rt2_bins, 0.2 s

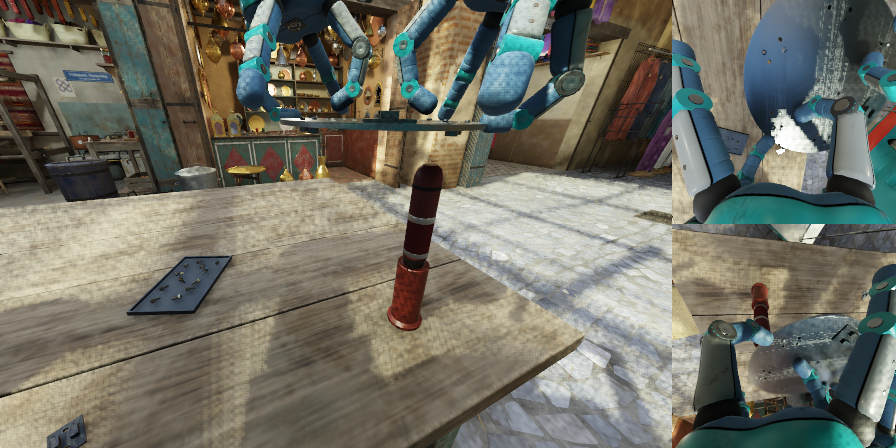R 371 -56 259, 5 25 -97, 18 95 25, 34, tips 0 -24 111, 96 0 108, 0 23 111, -92 0 112. L 408 61 263, -4 -25 -97, -18 -95 25, 34, tips 0 24 111, 96 0 108, 0 -24 111, -96 0 108. Base. Head 7 25. Camera 166 12 260, 90 11 -42, 13 -99 0

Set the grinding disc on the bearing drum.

0 128 128 128 128 128 128 217 128 128 128 128 128 128 128 128 128 128 128 128 128 128 128 128 128 128 216 128 128 128 128 128 128 128 128 128 128 128 128 108 128 128 128 128
